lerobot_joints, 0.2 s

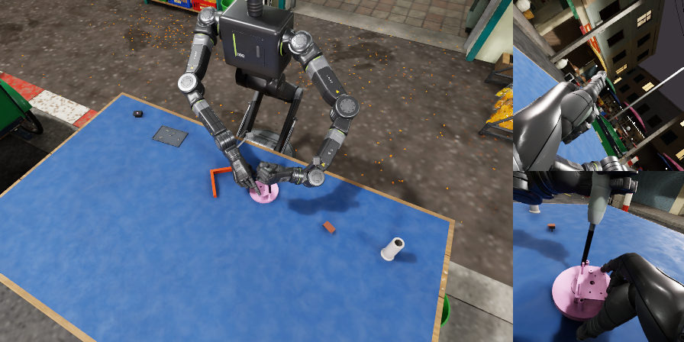R joints 70 -8 -89 53 69 -22 34, 526 264 29, -13 51 -85, 80 56 21, 69, tips 15 -11 123, 15 104 124, 6 44 74, -10 40 66, -21 39 59. L joints 58 56 -69 62 14 65 152, 554 281 236, -17 -96 23, -98 13 -17, 0, tips 64 -96 79, 21 -43 80, 5 -33 70, -11 -29 66, -28 -43 73. Torso joints 251. Base. Camera 1132 586 1065, -52 -28 -81, -46 89 -1
{"right_j1.pos": 69.6, "right_j2.pos": -7.7, "right_j3.pos": -89.3, "right_j4.pos": 52.9, "right_j5.pos": 68.8, "right_j6.pos": -22.1, "right_j7.pos": 33.8, "right_grip.pos": 72, "right_thumb_x.pos": 15.3, "right_thumb_y.pos": -10.6, "right_thumb_z.pos": 123.4, "right_index_x.pos": 15.3, "right_index_y.pos": 103.7, "right_index_z.pos": 124.4, "right_middle_x.pos": 5.7, "right_middle_y.pos": 43.9, "right_middle_z.pos": 73.9, "right_ring_x.pos": -10.0, "right_ring_y.pos": 39.9, "right_ring_z.pos": 66.1, "right_little_x.pos": -20.8, "right_little_y.pos": 38.8, "right_little_z.pos": 59.4, "left_j1.pos": 58.2, "left_j2.pos": 55.5, "left_j3.pos": -68.6, "left_j4.pos": 62.5, "left_j5.pos": 14.4, "left_j6.pos": 65.3, "left_j7.pos": 151.8, "left_grip.pos": 0, "left_thumb_x.pos": 64.3, "left_thumb_y.pos": -95.7, "left_thumb_z.pos": 79.2, "left_index_x.pos": 21.4, "left_index_y.pos": -42.7, "left_index_z.pos": 80.1, "left_middle_x.pos": 5.4, "left_middle_y.pos": -32.8, "left_middle_z.pos": 69.7, "left_ring_x.pos": -10.7, "left_ring_y.pos": -28.6, "left_ring_z.pos": 66.2, "left_little_x.pos": -28.0, "left_little_y.pos": -43.2, "left_little_z.pos": 72.6, "t1.pos": 251.2, "forward.pos": 0.0, "left.pos": 0.0, "turn_left.pos": 0.0}

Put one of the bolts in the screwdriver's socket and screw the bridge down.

{"right_j1.pos": 69.6, "right_j2.pos": -7.9, "right_j3.pos": -89.3, "right_j4.pos": 52.7, "right_j5.pos": 69.1, "right_j6.pos": -22.2, "right_j7.pos": 33.5, "right_grip.pos": 73, "right_thumb_x.pos": 15.3, "right_thumb_y.pos": -9.9, "right_thumb_z.pos": 123.4, "right_index_x.pos": 15.0, "right_index_y.pos": 106.6, "right_index_z.pos": 123.7, "right_middle_x.pos": 5.7, "right_middle_y.pos": 43.9, "right_middle_z.pos": 74.0, "right_ring_x.pos": -10.0, "right_ring_y.pos": 39.9, "right_ring_z.pos": 66.1, "right_little_x.pos": -20.6, "right_little_y.pos": 38.7, "right_little_z.pos": 59.4, "left_j1.pos": 58.3, "left_j2.pos": 55.3, "left_j3.pos": -68.8, "left_j4.pos": 61.8, "left_j5.pos": 14.0, "left_j6.pos": 65.8, "left_j7.pos": 151.6, "left_grip.pos": 0, "left_thumb_x.pos": 64.0, "left_thumb_y.pos": -95.9, "left_thumb_z.pos": 79.2, "left_index_x.pos": 21.4, "left_index_y.pos": -42.1, "left_index_z.pos": 77.3, "left_middle_x.pos": 4.9, "left_middle_y.pos": -33.2, "left_middle_z.pos": 65.8, "left_ring_x.pos": -11.3, "left_ring_y.pos": -30.9, "left_ring_z.pos": 61.6, "left_little_x.pos": -28.0, "left_little_y.pos": -42.9, "left_little_z.pos": 71.0, "t1.pos": 251.1, "forward.pos": 0.1, "left.pos": 0.0, "turn_left.pos": 0.0}
